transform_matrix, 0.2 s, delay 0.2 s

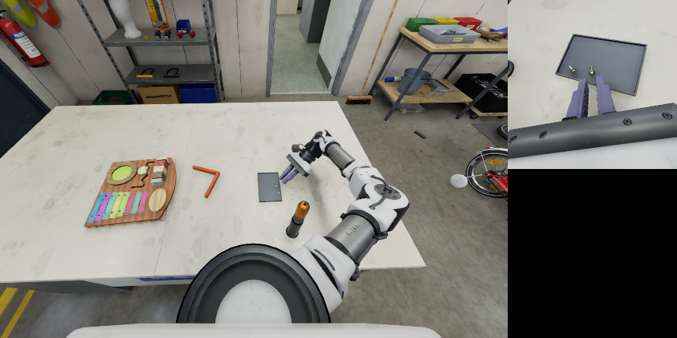R 702 -126 36, -37 65 -66, 87 49 0, 14. Base. Head 0 52. Camera 245 0 691, 62 0 -79, 0 -100 0
matrix: -0.324 0.869 -0.373 0.702 0.573 0.494 0.654 -0.126 0.753 -0.002 -0.658 0.036; gripper: 0.014
base: 0.000 0.000 0.000
head: -0.001 0.907

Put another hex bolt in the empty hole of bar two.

matrix: -0.323 0.870 -0.374 0.691 0.573 0.494 0.654 -0.107 0.753 -0.003 -0.658 0.023
head: -0.002 0.907
